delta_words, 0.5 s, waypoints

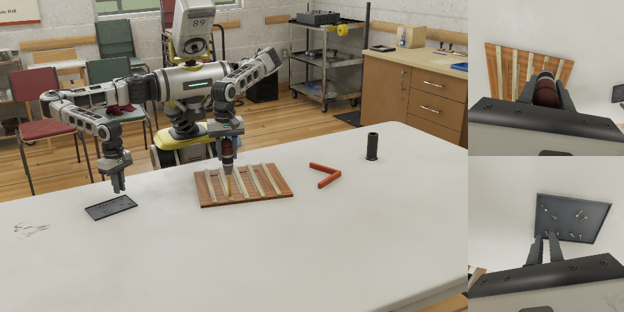R -422 688 1373, 0 100 0, -55 0 -83, 13. L -50 569 1333, 1 100 0, -99 0 -14, 36. Base. Camera 734, -2 39 92, 100 5 0

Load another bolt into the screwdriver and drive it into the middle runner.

R down 23 cw 1 close 1 L down 4 tipaway 0 close 36 B500500500
